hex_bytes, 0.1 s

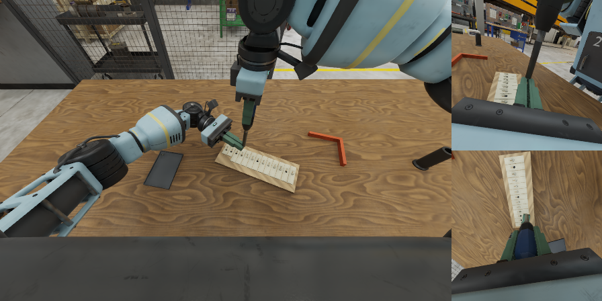R 56 253 286, 0 100 1, -29 1 -96, 28. L 48 391 293, 80 10 -59, -59 0 -81, 2. Base. Head 0 55. Camera 1265, 0 82 57, 100 0 0

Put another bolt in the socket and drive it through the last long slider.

800800800800800800FFF800800800800800800F42800800800800800
